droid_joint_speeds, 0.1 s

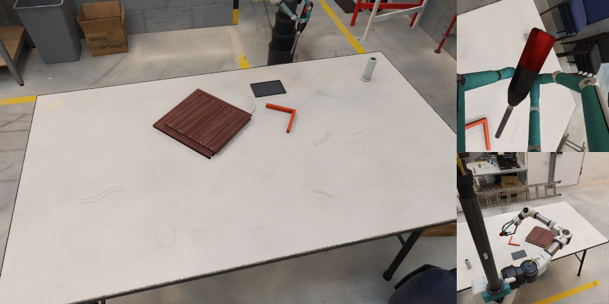R joints 94 69 -85 95 -49 68 171, 554 -173 1104, 14 74 -66, 84 27 48, 19, tips 0 -35 199, 9 3 196, 0 3 198. Torso joints 327. Base. Camera 1717 -792 1783, -63 17 -76, 25 97 1

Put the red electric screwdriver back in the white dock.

[0.19, -0.14, -0.72, 0.22, 0.49, -0.80, 0.00, 0.89, 0.000, 0.000, 0.000, 0.000, 0.000, 0.000, 0.000, 0.000, 0.000, 0.035, 0.000, 0.000, 0.00]
